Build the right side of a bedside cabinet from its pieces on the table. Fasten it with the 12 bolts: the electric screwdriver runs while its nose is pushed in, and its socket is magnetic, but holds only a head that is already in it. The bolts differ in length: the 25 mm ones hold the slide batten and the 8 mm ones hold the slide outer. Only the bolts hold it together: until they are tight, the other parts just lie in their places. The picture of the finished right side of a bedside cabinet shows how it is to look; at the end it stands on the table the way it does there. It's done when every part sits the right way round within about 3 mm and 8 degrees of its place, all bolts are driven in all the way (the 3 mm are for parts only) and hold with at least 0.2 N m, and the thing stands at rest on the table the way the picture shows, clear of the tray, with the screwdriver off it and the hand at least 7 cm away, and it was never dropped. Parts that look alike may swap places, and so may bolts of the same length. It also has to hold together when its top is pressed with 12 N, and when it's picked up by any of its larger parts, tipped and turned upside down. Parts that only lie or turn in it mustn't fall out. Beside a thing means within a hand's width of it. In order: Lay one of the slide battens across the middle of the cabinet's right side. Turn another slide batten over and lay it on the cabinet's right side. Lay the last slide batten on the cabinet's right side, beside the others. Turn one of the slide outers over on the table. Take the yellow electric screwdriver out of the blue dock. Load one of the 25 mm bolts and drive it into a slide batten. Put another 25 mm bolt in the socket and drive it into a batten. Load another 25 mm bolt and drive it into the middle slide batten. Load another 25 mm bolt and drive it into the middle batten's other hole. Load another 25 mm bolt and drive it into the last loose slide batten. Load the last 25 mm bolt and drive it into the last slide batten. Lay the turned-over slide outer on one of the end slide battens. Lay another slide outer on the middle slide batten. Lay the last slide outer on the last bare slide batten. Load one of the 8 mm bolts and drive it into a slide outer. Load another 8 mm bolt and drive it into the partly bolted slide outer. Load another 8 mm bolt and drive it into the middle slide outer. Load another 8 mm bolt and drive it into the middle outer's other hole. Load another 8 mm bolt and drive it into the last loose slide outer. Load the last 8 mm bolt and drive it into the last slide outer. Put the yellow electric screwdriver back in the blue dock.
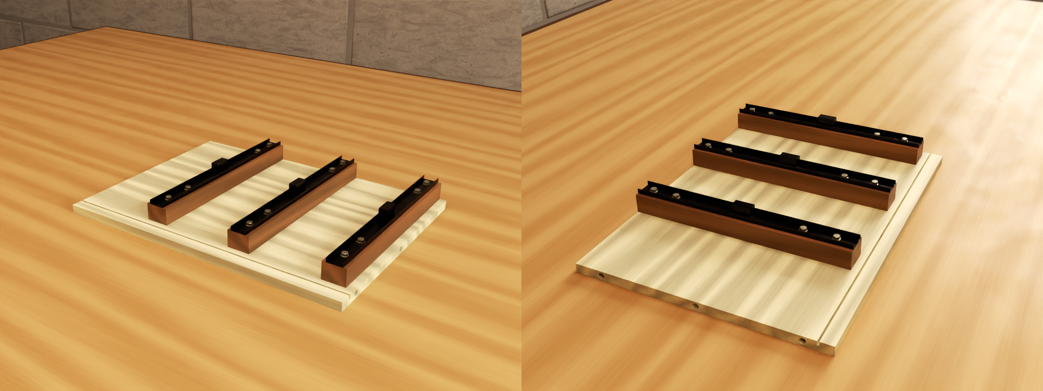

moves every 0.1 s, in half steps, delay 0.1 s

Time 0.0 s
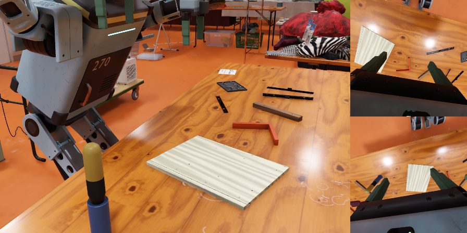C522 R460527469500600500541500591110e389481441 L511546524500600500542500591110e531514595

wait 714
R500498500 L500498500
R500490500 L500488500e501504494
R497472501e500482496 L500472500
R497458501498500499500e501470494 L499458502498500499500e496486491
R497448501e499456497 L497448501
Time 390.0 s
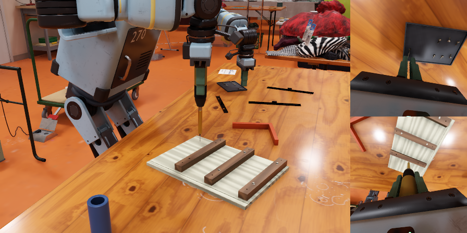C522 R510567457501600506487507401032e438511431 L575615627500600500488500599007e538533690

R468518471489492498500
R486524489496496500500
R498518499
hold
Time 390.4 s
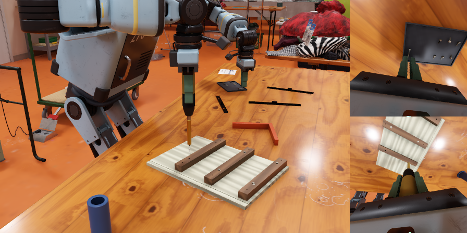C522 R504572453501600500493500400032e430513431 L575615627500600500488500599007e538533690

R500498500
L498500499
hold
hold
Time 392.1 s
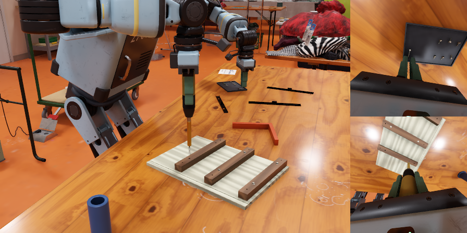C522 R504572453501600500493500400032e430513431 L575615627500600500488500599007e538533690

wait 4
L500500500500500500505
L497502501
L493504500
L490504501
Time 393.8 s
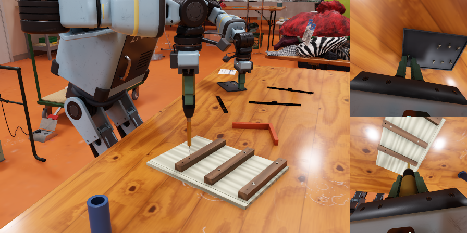C522 R504572453501600500493500400032e430513431 L572617627500600500489500599012e538534690

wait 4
L499500502500500500496
hold
hold
hold
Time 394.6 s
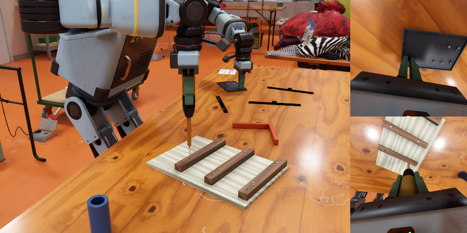C522 R504572453501600500493500400032e430513431 L572617627500600500489500599007e538534690

hold
L503502499
L503506499
L500506500
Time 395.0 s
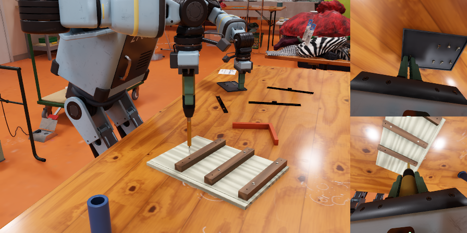C522 R504572453501600500493500400032e430513431 L572618627500600500489500599007e538534690

L499504502500500500493
hold
hold
hold
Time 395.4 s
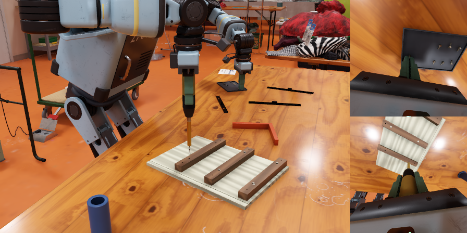C522 R504572453501600500493500400032e430513431 L572618627500600500489500599002e538534690

hold
hold
hold
hold
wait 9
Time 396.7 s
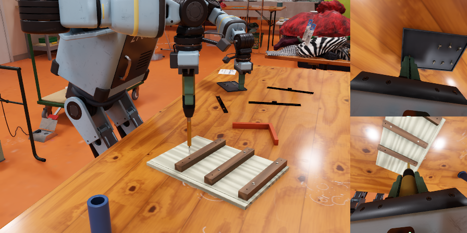C522 R504572453501600500493500400032e430513431 L572618627500600500489500599002e538534690

hold
hold
hold
hold
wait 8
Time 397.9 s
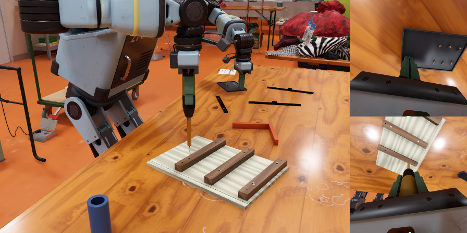C522 R504572453501600500493500400032e430513431 L572618627500600500489500599002e538534690

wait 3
R500502500
R499506497
R499508497
R501508498
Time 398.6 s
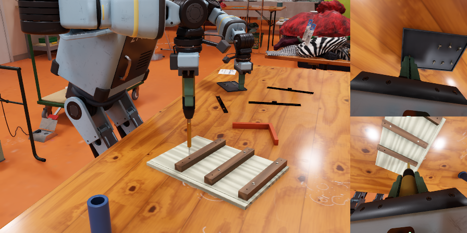C522 R504573452501600500493500400032e430514431 L572618627500600500489500599002e538534690

R502510501
R501510503
R499510502
R498508499
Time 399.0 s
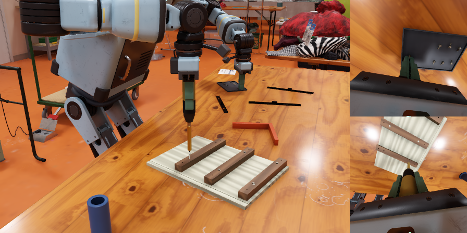C522 R504576452501600500493500400032e430515431 L572618627500600500489500599002e538534690

R498508499
R500510500
R500510500
R500508500
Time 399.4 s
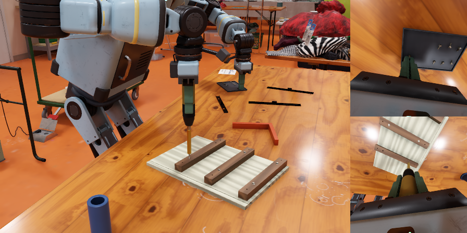C522 R504578452501600500493500400032e430515431 L572618627500600500489500599002e538534690

R499506502
hold
hold
hold
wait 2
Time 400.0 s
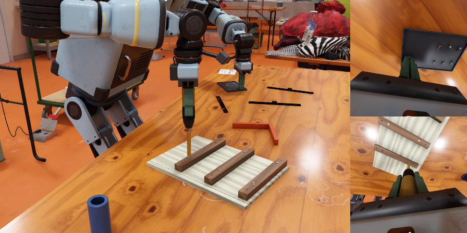C522 R504579452501600500493500400032e430516431 L572618627500600500489500599002e538534690

hold
hold
R501498498
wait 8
R500502500
R500506500
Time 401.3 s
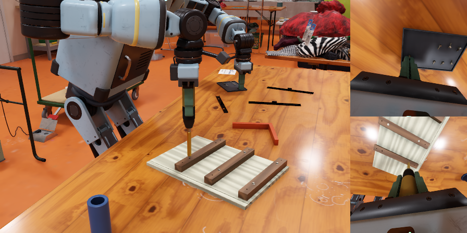C522 R504579452501600500493500400032e430516431 L572618627500600500489500599002e538534690

R500508500
R500512500
R500514500
R500512500
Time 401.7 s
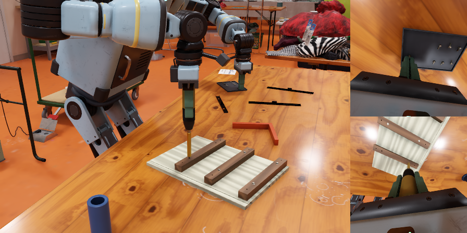C522 R504581452501600500493500400032e430516431 L572618627500600500489500599002e538534690

R500512500
hold
R500512500
hold
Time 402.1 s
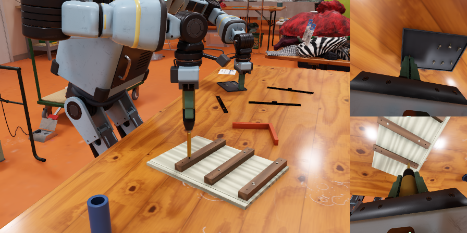C522 R504581452501600500493500400032e431516431 L572618627500600500489500599002e538534690

R500514500
hold
hold
R500514500
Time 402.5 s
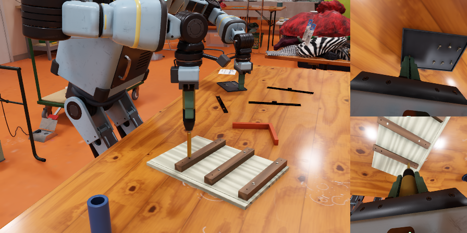C522 R504581452501600500493500400032e431516430 L572618627500600500489500599002e538534690

hold
R500514500
hold
R500514500
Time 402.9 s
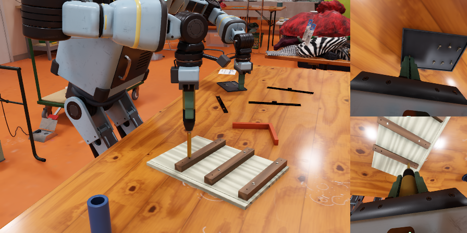C522 R504581452501600500493500400032e431516430 L572618627500600500489500599002e538534690

hold
R500514500
hold
R498514499
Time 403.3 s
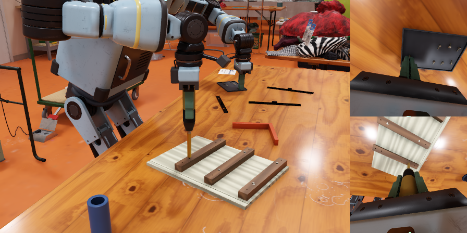C522 R504581452501600500493500400032e431516431 L572618627500600500489500599002e538534690

hold
R500514500
hold
R499514502
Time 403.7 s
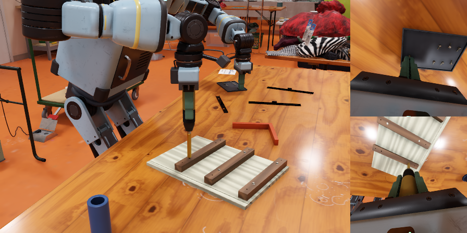C522 R504581452501600500493500400032e431516430 L572618627500600500489500599002e538534690

hold
R500514500
hold
R500514500
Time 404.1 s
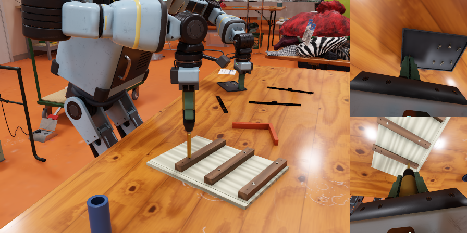C522 R504582452501600500493500400032e431516430 L572618627500600500489500599002e538534690

R500516500
hold
hold
hold
